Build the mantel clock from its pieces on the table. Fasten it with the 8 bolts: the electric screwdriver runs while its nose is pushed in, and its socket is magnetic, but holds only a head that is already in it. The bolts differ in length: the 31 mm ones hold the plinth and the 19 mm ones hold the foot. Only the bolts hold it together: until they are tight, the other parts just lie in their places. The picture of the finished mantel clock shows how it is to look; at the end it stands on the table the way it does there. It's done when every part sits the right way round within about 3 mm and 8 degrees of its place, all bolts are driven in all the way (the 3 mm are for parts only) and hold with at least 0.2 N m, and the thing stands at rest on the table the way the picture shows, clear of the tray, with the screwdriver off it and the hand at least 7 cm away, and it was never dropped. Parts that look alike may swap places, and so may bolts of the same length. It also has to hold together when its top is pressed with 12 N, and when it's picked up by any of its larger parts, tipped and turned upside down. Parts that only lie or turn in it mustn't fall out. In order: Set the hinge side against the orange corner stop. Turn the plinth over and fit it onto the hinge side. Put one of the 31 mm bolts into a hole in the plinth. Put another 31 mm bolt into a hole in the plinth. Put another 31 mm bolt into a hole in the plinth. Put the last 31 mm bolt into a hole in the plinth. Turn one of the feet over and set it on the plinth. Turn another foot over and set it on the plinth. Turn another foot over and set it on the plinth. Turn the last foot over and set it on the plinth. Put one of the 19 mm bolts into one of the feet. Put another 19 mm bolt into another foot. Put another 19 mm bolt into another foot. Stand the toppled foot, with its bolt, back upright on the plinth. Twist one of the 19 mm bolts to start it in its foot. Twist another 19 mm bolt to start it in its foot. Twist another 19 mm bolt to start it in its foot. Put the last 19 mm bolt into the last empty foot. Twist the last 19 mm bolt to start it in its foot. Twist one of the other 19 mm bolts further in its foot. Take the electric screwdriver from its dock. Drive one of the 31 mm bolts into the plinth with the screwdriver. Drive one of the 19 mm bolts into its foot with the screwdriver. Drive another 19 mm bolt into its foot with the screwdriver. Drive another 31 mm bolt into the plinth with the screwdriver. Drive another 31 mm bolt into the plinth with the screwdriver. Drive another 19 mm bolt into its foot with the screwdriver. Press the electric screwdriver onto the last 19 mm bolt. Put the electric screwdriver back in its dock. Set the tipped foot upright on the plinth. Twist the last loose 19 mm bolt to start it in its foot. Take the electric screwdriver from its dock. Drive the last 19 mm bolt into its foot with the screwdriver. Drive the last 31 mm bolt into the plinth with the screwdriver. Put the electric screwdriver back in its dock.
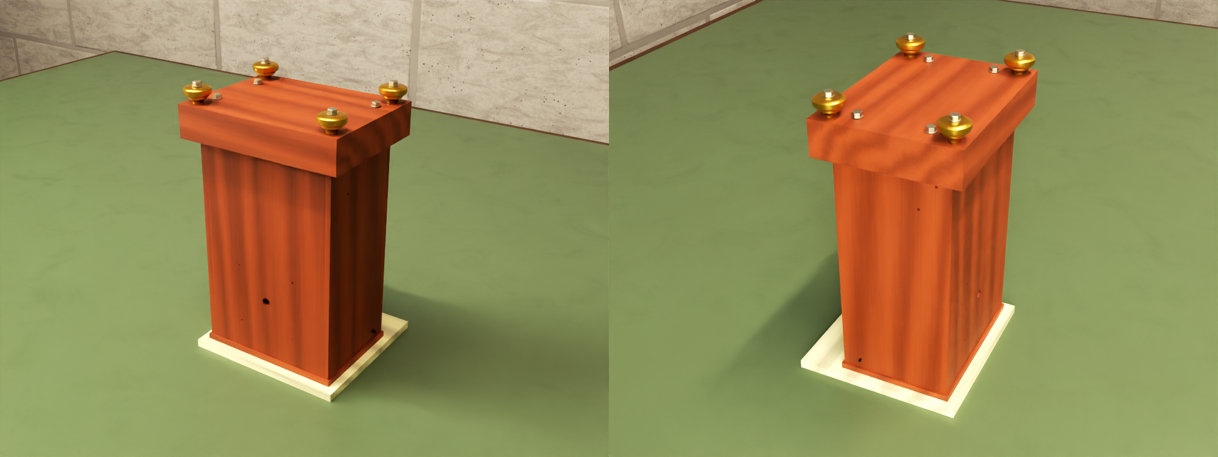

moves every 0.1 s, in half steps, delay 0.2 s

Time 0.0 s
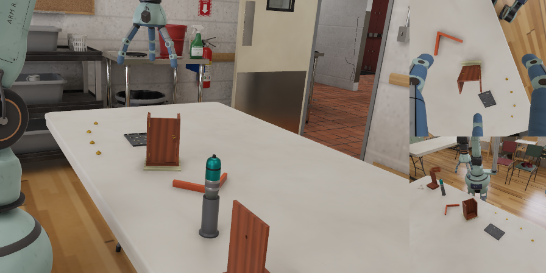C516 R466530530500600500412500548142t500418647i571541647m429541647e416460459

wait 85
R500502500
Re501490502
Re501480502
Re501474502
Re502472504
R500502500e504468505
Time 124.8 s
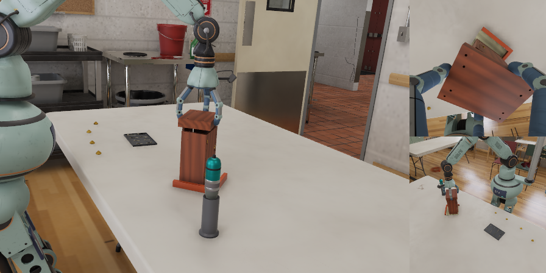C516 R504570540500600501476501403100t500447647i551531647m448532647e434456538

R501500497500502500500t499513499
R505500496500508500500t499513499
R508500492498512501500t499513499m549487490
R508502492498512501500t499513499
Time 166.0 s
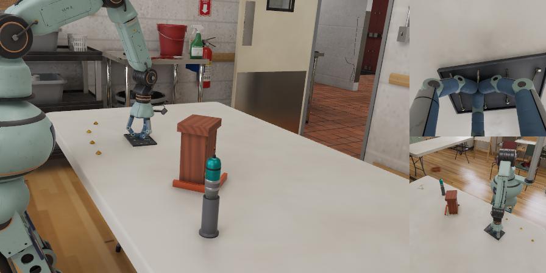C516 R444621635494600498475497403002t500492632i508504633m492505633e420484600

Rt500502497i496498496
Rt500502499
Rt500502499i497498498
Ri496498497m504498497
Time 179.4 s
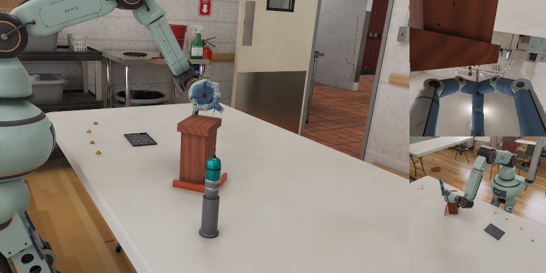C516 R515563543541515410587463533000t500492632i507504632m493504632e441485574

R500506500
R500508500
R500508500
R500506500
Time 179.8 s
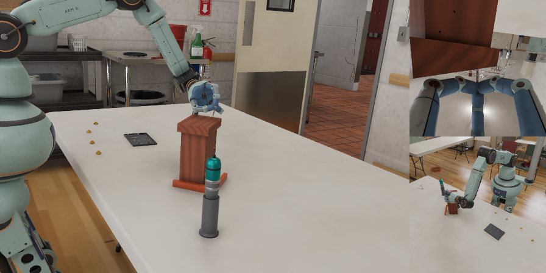C516 R515564543541516410587462533000t500492632i507504632m493504632e442486574

R500504500
R500504500
hold
R500502500
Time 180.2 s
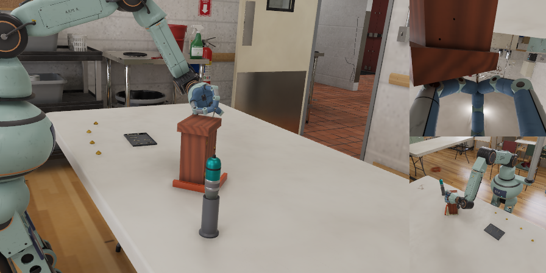C516 R515565543541516410587462533000t500492632i507504632m493504632e442487575

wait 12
R500502500
hold
hold
R498500501
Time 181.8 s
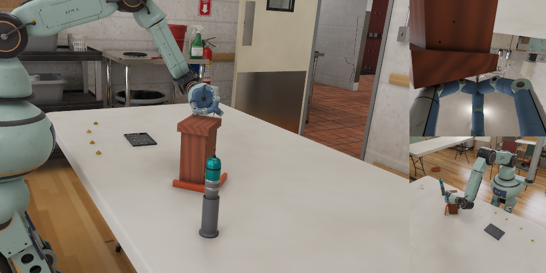C516 R515566543541516410587462533000t500492632i507504632m493504632e442487575

R494500502t500503498i495498496m505497497
R494500502t500501499i498499499m502499499
Rt500499500i501500500m499500500
Rt500497500i503501500m497502500
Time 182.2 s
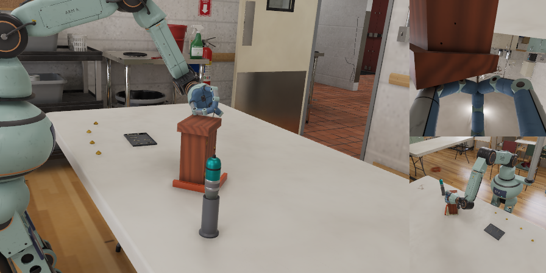C516 R514566544541516410586462533000t500492632i507504632m493504631e442487575

hold
Ri502501500m498501500
Rt500496500i503502500m497502500
R500498500i504503501m496502501
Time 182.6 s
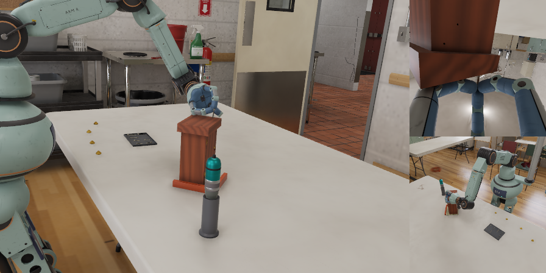C516 R514566544541516410587462533005t500489632i510505632m491505631e442487575

R500496500t500496500i503503500
R498496501t500498501
R499496503i501501500
R498492505
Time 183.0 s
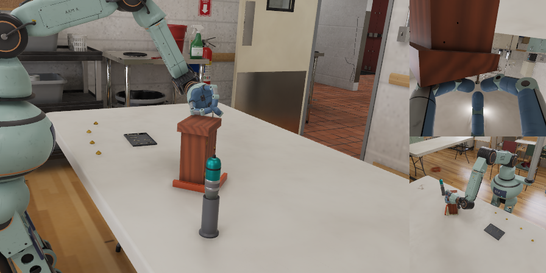C516 R514565544541516410587462533013t500485632i513507632m487507632e441486575

R497490508
R496488511
R494486511
R495490509
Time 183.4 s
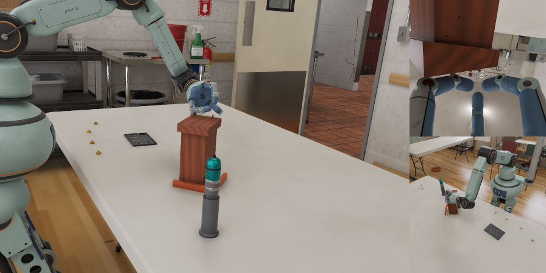C516 R513564545541516410586462533015t500484633i513508632m487507632e440485576

R499496503
hold
hold
hold
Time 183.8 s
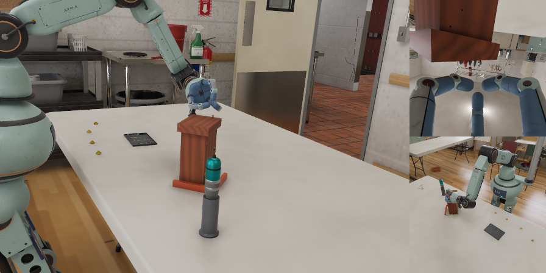C516 R513562546541516410587462533015t500484633i513508632m487507632e440484576

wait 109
R498498505
R489490520504500498500
R477486534508500499500
R465494541518502497500
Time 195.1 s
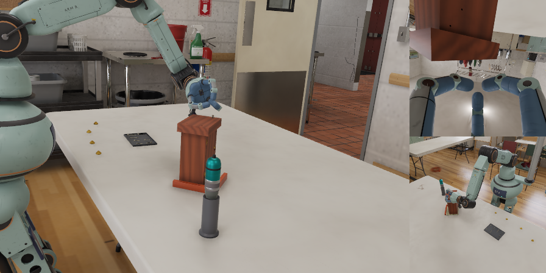C516 R512561548541517410586461532015t500484633i513508632m487507632e439483577

R457506542526504495500
R455508548533504495500
R453510548534506494500
R453512548534508494500
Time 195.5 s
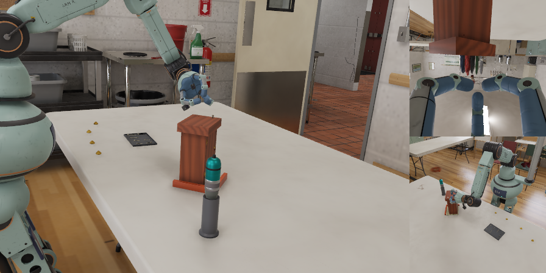C516 R503562558541531414585453523015t500484633i513508632m487507632e432475580

R453514548535510496500
R456516545535512496500
R458520544535514496500
R458524544533516497500
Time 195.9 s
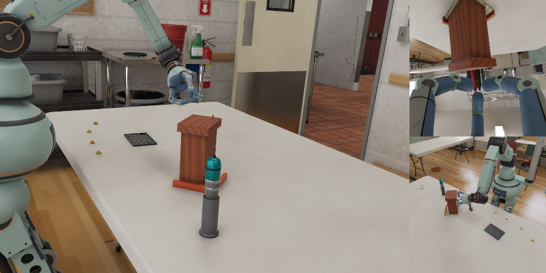C516 R493565569537551422584445504015t500484633i513508632m487507632e426468582

R456526545533516497500
R457528542532516497500
R459530542532518497500
R459532542532520497500
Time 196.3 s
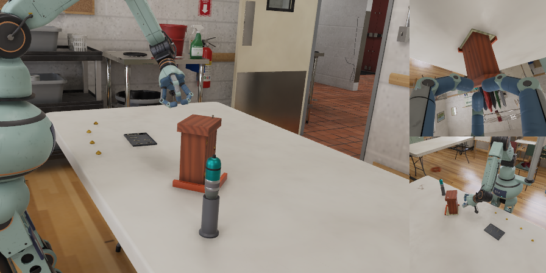C516 R483572579531567433581444481015t500484633i513508632m487507632e422464583

R460532539530522498500
R461532541528524499500
R462532543528524499500
R461532541528524499500
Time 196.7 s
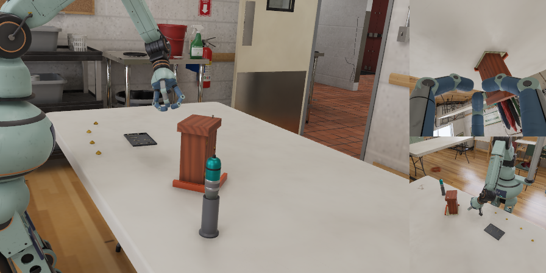C516 R474579589522580445574449456015t500484633i513508632m487507632e419463584

R460530539526524500500
R458530540525526502500
R458530540525528502500
R458530540524528500500
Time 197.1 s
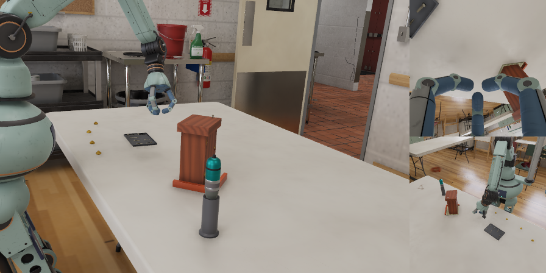C516 R465586598514590458563459434015t500484633i513508632m487507632e418463585

R458530540522528501500
R460532539520528502500
R461534541520530502500
R457534542520530502500
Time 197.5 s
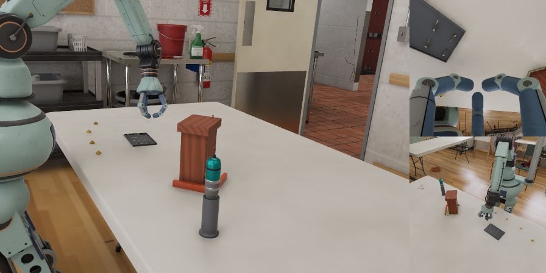C516 R455593608506596471546472416015t500484633i513508632m487507632e417464587

R456534545519530503500
R457534547519532503500
R457536547517532504500
R457534542514530503500
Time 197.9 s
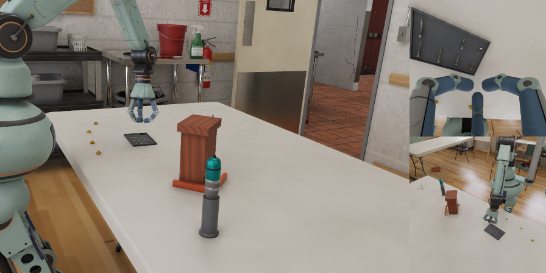C516 R446601618499599484525485404015t500484633i513508632m487507632e416467591

R459532537514528503500
R465532530512524502500
R474532526510520502500
R486534517507512501500
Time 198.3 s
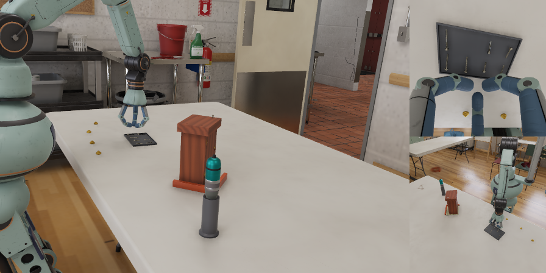C516 R437609627496600494504494400015t500484633i513508632m487507632e415471595

R496530506
R498518501
hold
hold
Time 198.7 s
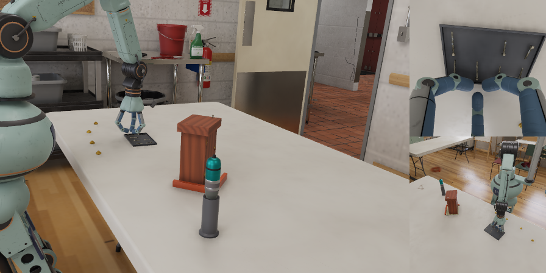C516 R435615629495600497499497400015t500484633i513508632m487507632e415475598

hold
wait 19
R500504500
R501514502500504500500
R502524504500506500500
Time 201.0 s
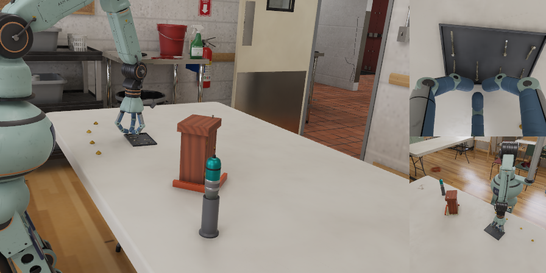C516 R435615629495600497499497400015t500484633i513508632m487507632e415475598

R501522502500504500500
R501514502500502500500
R503508501
R505504502
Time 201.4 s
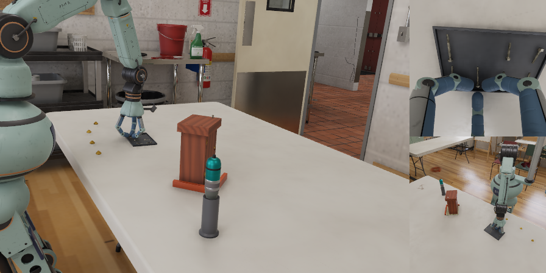C516 R435619630495600497496497400015t500484633i513508632m487507632e416479600

R508502503
R509502505
R509502505
R506502504
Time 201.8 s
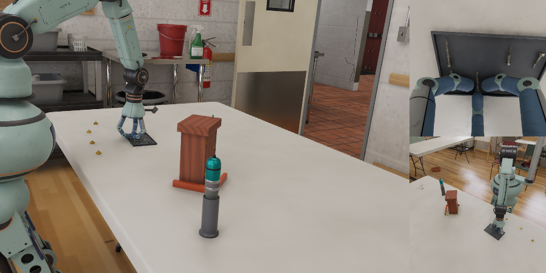C516 R437620630495600497496497400015t500484633i513508632m487507632e417480600

R503502503
hold
R497502499
hold
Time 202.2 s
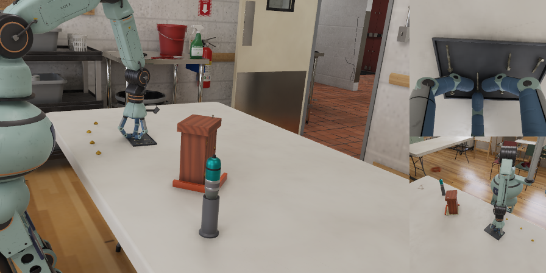C516 R438620631495600497496497400015t500484633i513508632m487507632e418481600

R499502498
R500502500
hold
R500502500
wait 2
Rm499501501
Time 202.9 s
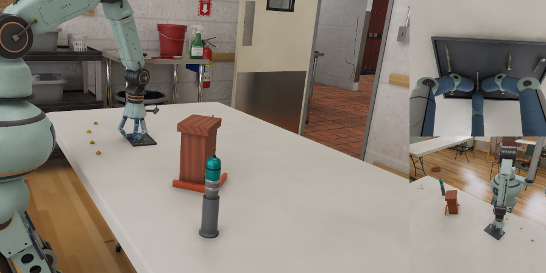C516 R437621631495600497496497400015t500485633i513508632m487507632e418481600

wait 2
Rt500505500i496497500m504498501
hold
Rt500505500m504498500
Rt500504500i496498500m505497500
Rt500504500i496498500m505497500
Rt500504500i496498500
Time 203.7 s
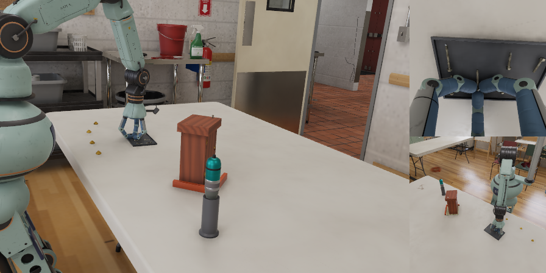C516 R437621631495600497496497400004t500491632i509505632m491505633e418481600

Rt500500499i499500499m502499498
Rt500502497i496498496m504498495
Rm505497495
hold
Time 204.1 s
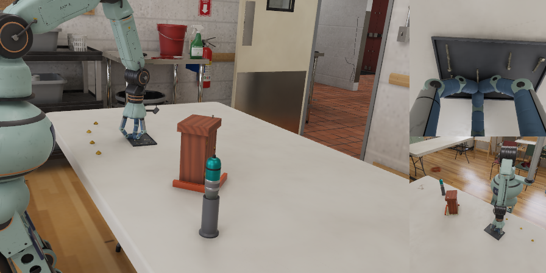C516 R437621631495600497496497400001t500492632i508504632m493504633e418481600

hold
Rt500503499i496498497
Rt500504498i495497496m505497496
Ri494497496m506496496
R500500500
R499496498
R499490498
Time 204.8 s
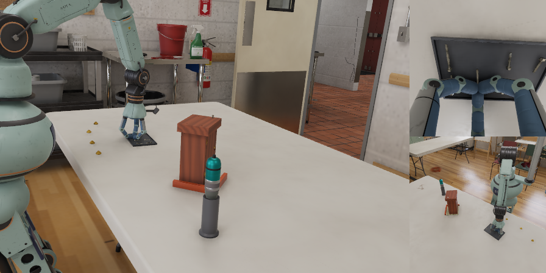C516 R437621631495600497496497400001t500492632i508504632m493504632e418481600

R500486500
R501482502
R501480502
R500486500
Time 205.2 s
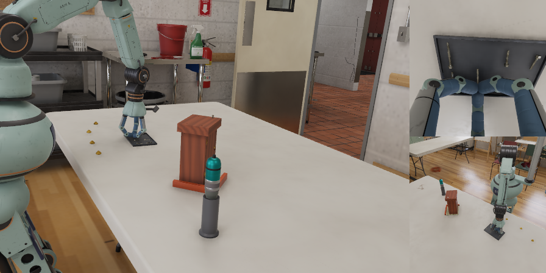C516 R437618631495600497496497400001t500492632i508504632m493504632e417478599

hold
hold
hold
hold
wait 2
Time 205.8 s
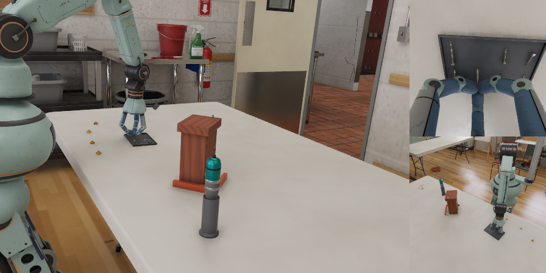C516 R437616631495600497496497400001t500492632i508504632m493504632e417477598

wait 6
Ri494496495
hold
hold
Rm505496496
hold
hold
